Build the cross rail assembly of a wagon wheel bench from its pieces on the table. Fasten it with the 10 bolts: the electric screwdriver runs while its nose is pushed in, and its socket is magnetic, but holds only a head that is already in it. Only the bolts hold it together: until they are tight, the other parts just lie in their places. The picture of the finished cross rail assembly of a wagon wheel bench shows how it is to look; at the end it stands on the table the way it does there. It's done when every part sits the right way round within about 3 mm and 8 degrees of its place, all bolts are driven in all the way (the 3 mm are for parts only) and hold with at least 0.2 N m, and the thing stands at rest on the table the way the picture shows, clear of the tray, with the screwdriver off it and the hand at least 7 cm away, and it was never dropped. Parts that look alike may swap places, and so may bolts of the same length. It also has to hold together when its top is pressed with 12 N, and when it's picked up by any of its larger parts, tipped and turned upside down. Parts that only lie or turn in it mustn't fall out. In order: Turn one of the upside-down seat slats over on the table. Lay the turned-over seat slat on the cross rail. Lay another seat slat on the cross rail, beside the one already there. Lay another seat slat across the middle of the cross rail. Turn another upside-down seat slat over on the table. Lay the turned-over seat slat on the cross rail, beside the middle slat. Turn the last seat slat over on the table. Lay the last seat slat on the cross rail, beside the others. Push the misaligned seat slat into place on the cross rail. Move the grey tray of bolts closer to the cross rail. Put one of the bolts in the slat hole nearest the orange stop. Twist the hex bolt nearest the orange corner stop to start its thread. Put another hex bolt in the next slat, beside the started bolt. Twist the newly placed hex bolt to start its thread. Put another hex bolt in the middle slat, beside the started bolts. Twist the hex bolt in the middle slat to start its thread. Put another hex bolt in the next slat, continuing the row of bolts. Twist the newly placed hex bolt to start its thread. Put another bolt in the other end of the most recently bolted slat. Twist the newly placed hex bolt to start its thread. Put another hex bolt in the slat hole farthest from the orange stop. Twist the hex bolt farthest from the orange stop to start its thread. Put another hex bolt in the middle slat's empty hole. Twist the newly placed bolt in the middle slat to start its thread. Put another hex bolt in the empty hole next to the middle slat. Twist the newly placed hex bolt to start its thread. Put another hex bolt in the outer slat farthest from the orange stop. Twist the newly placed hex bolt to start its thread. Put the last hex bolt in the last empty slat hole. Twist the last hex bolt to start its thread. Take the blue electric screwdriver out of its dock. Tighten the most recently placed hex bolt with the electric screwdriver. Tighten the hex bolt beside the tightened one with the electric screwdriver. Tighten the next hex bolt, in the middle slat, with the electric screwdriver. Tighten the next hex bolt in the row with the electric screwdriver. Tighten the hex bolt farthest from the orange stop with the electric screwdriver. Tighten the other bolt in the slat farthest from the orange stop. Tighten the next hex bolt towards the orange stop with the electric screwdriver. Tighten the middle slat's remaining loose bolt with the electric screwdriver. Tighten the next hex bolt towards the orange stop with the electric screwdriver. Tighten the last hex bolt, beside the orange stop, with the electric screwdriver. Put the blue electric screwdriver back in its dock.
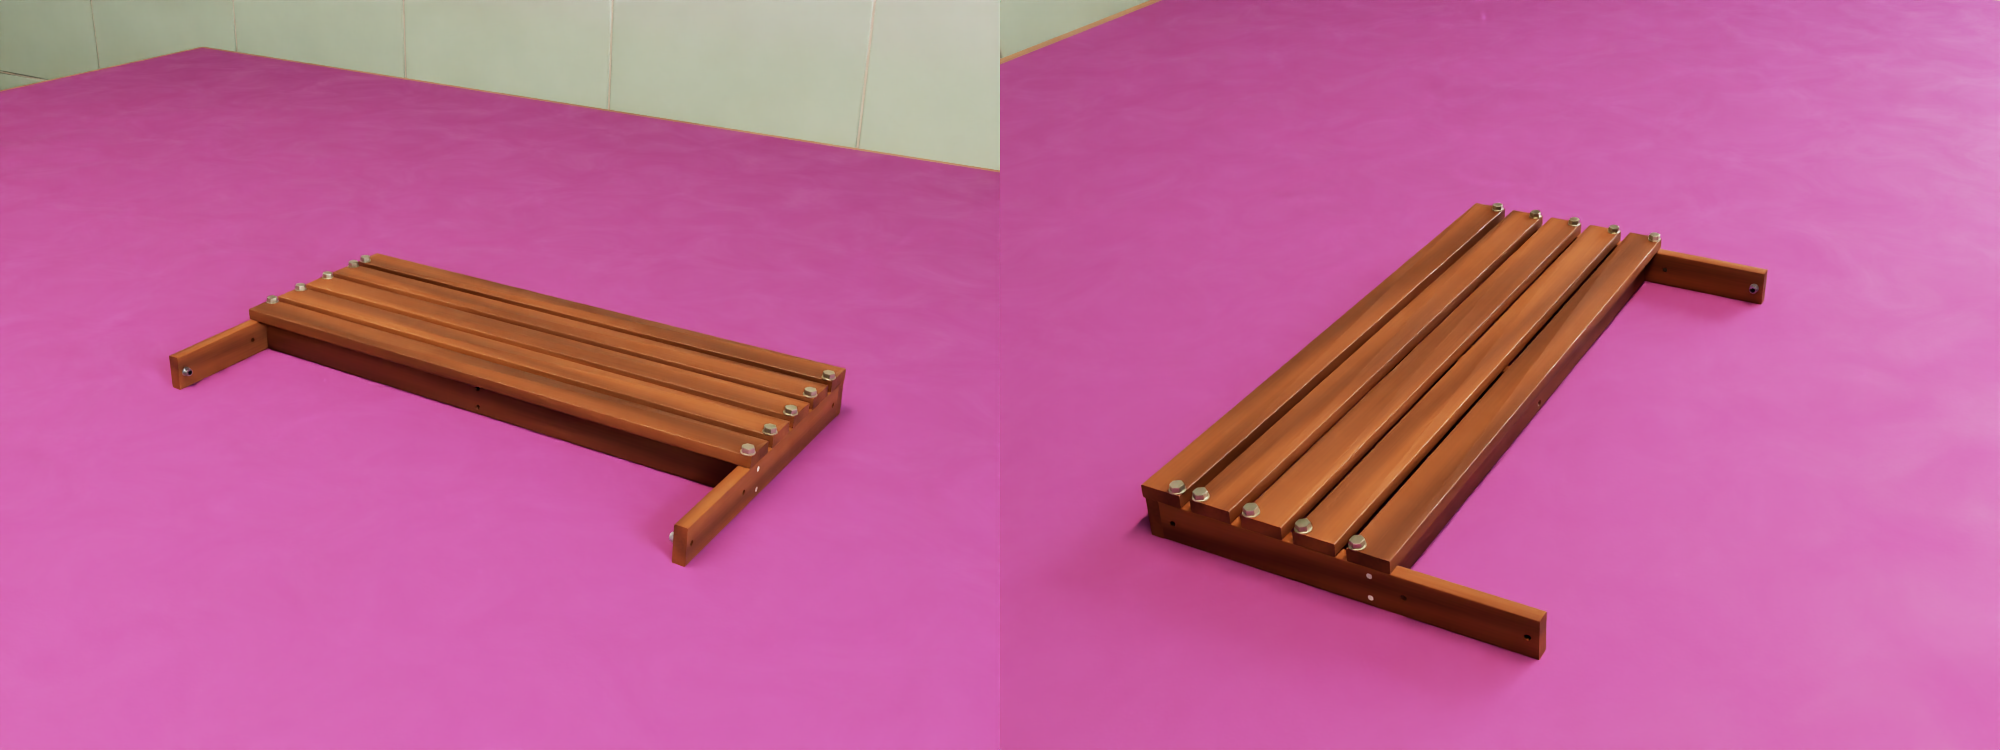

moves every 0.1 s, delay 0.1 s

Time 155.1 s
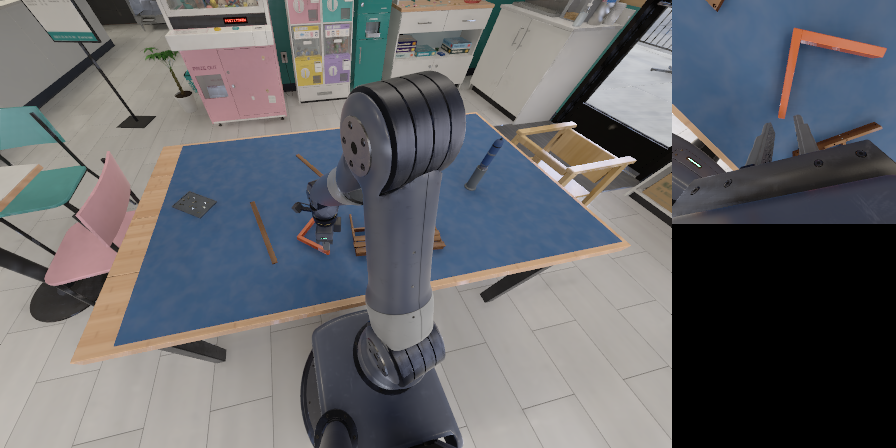C553 R488655350500600500515500599030e514530304

R454503491499534501500
R454503491499535501500
R456503490499534501500
R456503490500534501500
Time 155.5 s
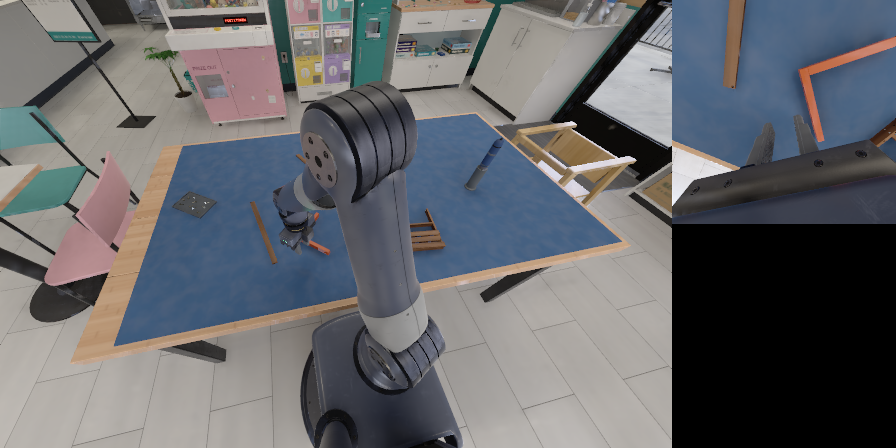C553 R468657346500600500562500578030e504533304

R456505491500532501500
R457508491499530501500
R469514493499520501500
R482520495
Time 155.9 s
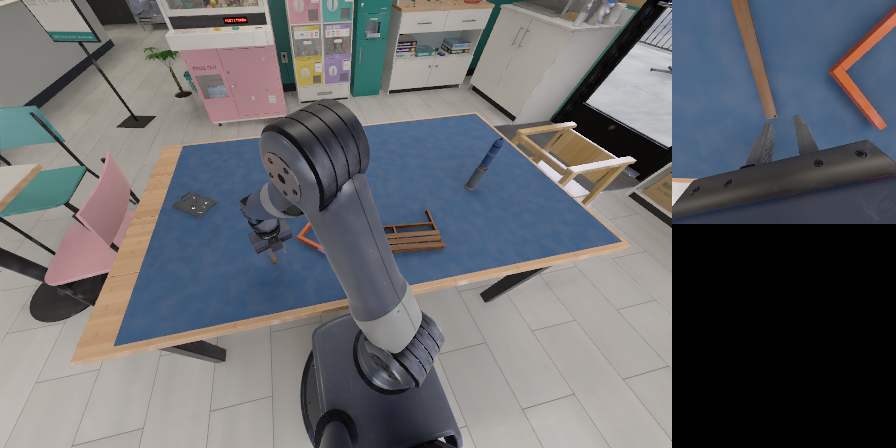C553 R451661342500600500589500546030e493539305

R493520498500502501500
R499516499
R501508500
hold
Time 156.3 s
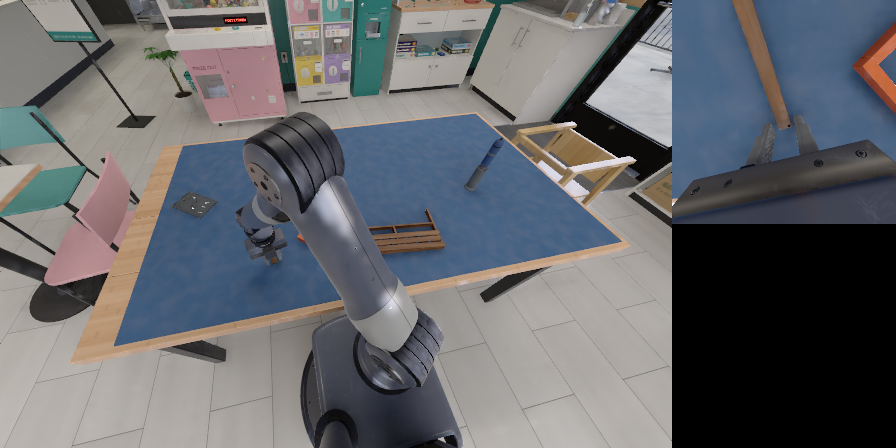C553 R449668342500600500589500545030e488542308

R501500500
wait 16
R501500500
R500502500
R500502499
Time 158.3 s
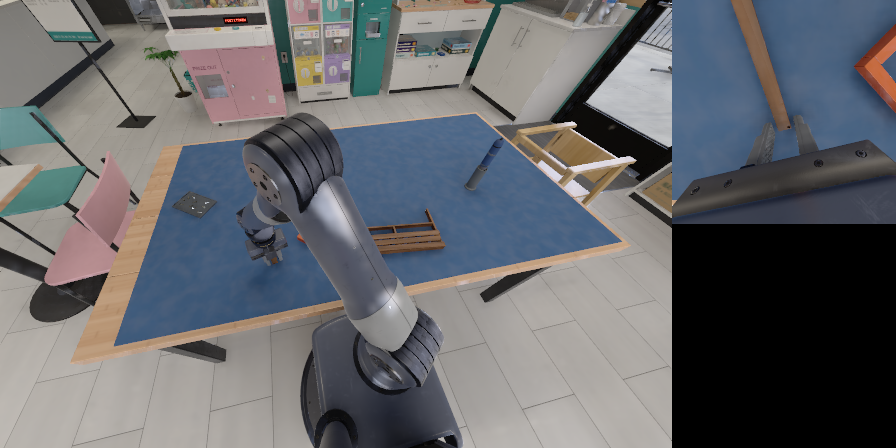C553 R449669342500600500589500545030e488543309

R501502499
hold
hold
R501499500500500500496
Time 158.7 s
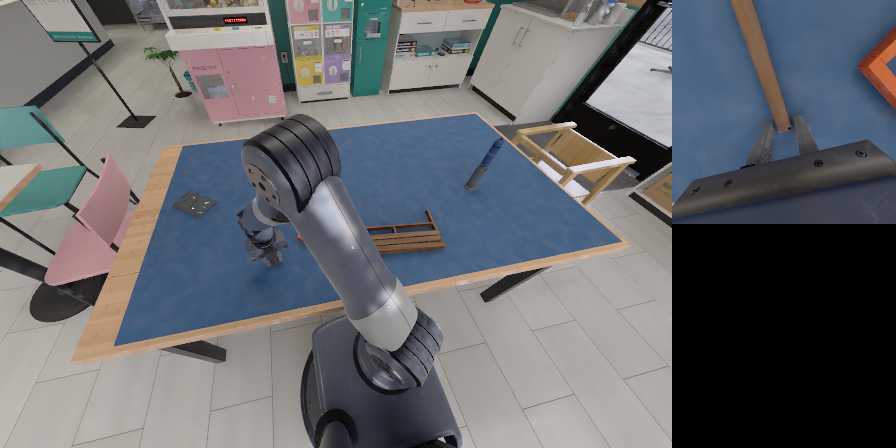C553 R449670342500600500589500545030e488543309

hold
hold
R501500499500500500496
hold
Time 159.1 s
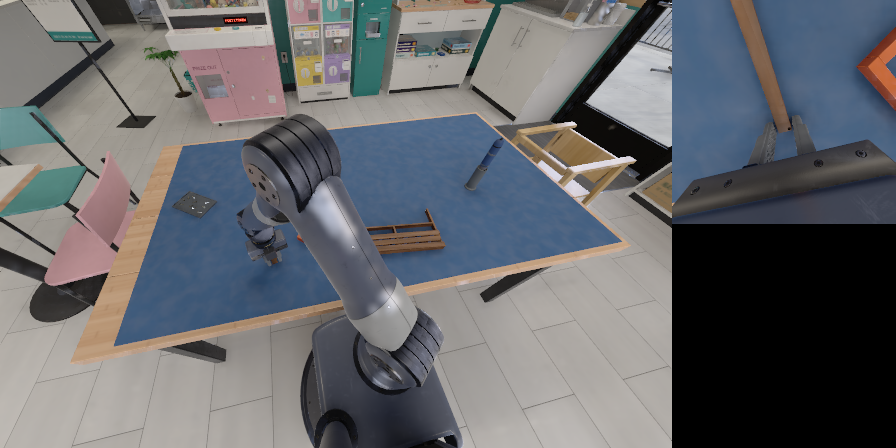C553 R449670342500600500589500545022e488543309

R501499500500500500496
R501499500
R501499500500500500496
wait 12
R501497500
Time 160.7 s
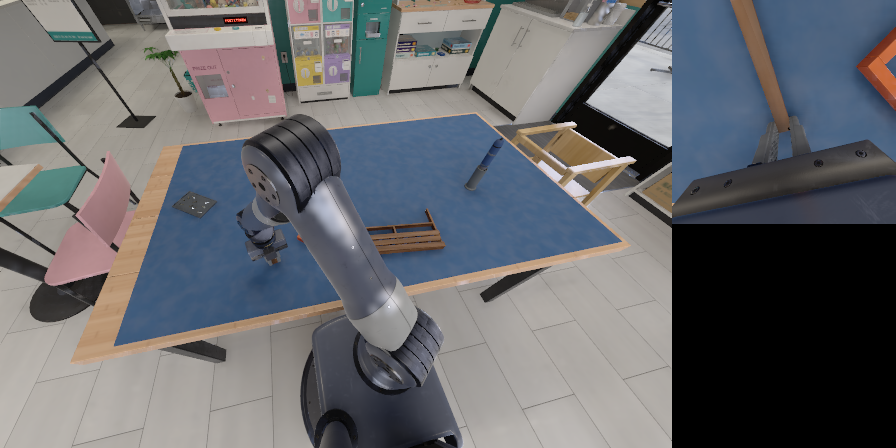C553 R449669342500600500589500545018e488543309

R501487500
R503477502500499500500
R511470507499496499500
R521469514497493498500
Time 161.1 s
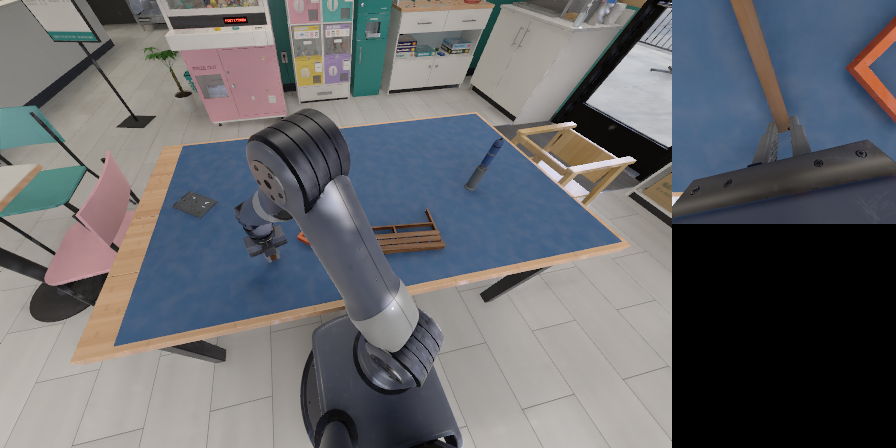C553 R451661343501600499588500547018e492539306

R531475522496490498500
R538482528496488497500
R542485530496487496500
R542485529496487496500
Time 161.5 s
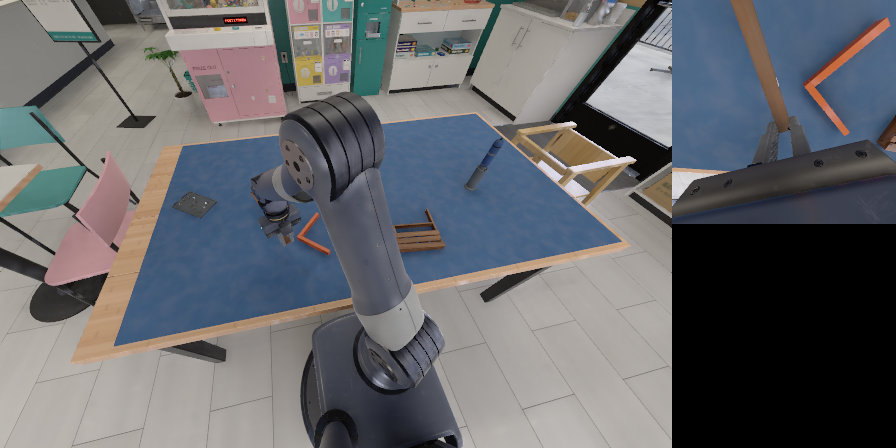C553 R466652354505600493579500562018e502536309

R541485529496487496500
R541484528496487495500
R541484528497487495500
R541484528497487495500
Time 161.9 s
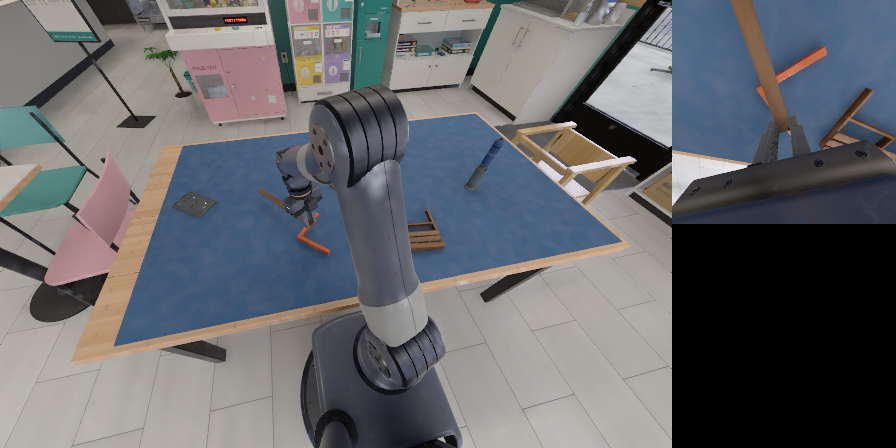C553 R484645367513598488565501576018e509536314

R540485528497487494500
R540484528497487493500
R541482528497487493500
R541481527497487493500
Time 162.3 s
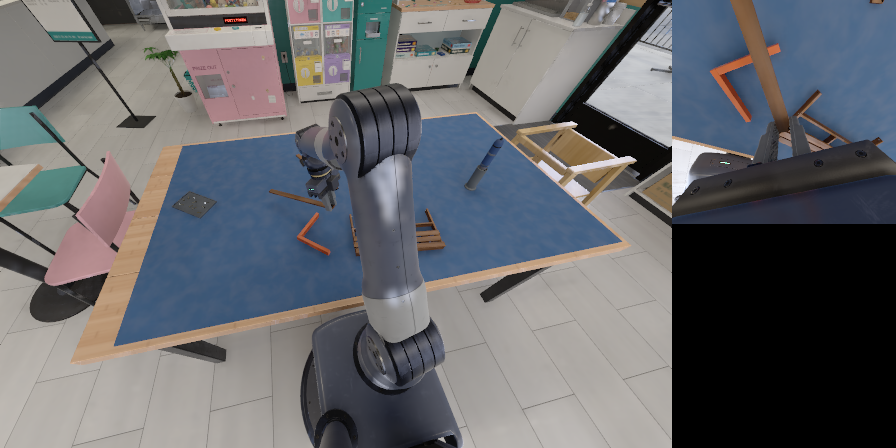C553 R502638379524596486548500588018e513538319

R540481527497487493500
R540479529497487492500
R540479528498487491500
R541479527498487491500
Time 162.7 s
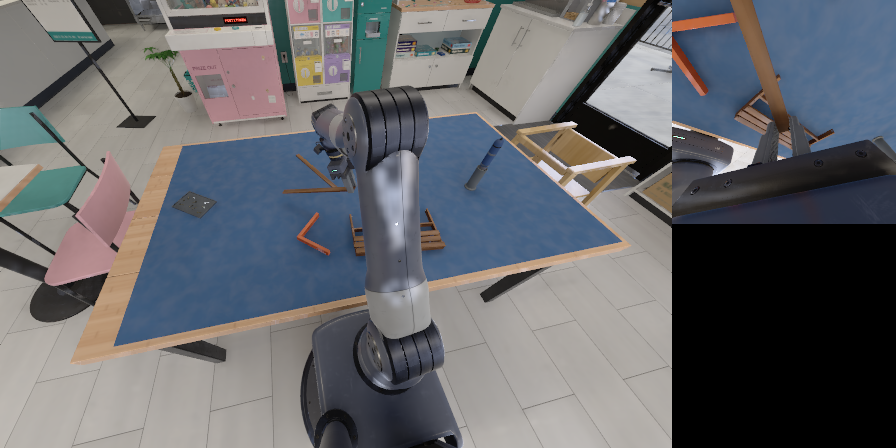C553 R519629392538592487530501595018e517541324

R541478527499487491500
R540477527499487490500
R539475527499487489500
R540474528500487488500
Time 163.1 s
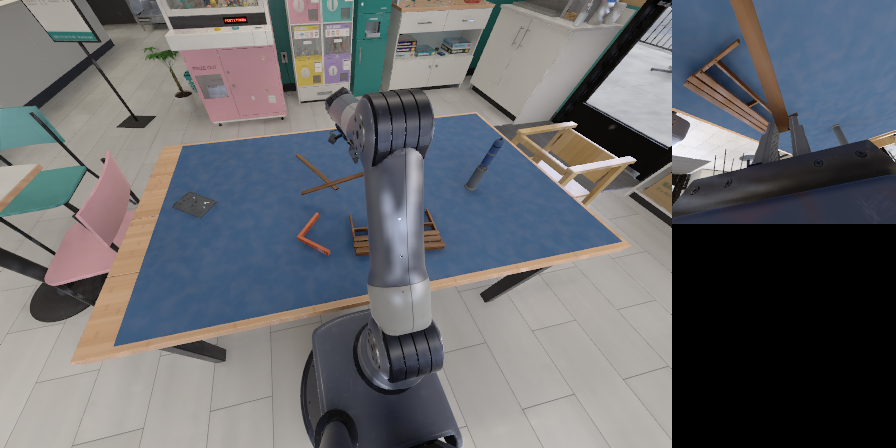C553 R537619404552585494511501599018e521543328

R539474527500488487500
R538472526501488486500
R534471523501489485500
R531470521502490485500
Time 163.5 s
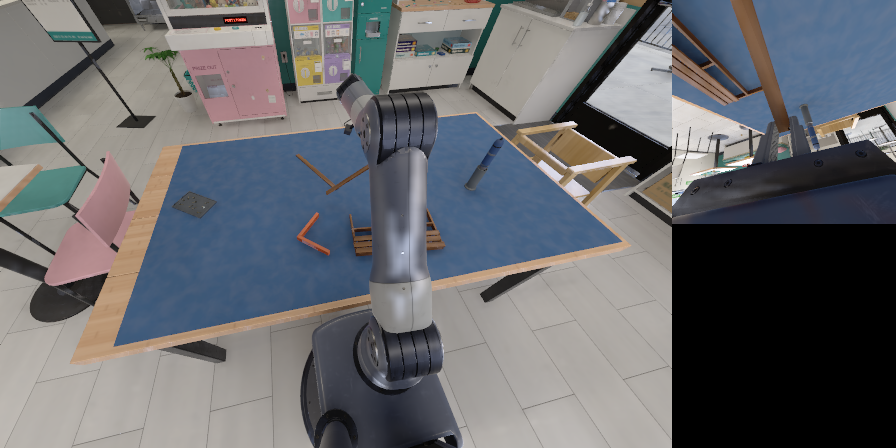C553 R553607415569573504493501600018e524545331

R527471519503491484500
R523472515503492483500
R518474511503494483500
R514475508504496483500
